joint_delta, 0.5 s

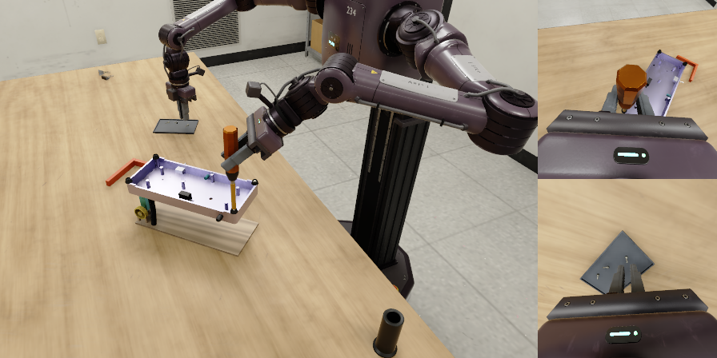R joints 73 63 -92 77 -72 -4 81, 483 -432 49, 0 0 -100, -38 92 0, 10. L joints 53 78 -50 127 -50 -23 106, 537 226 286, 73 -25 -64, -33 -94 0, 29. Torso joints 729. Base. Camera 757 924 782, -33 -73 -60, -91 41 0

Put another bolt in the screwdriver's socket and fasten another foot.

R500498500498499500500500 L493501495499512497493491 B500500500
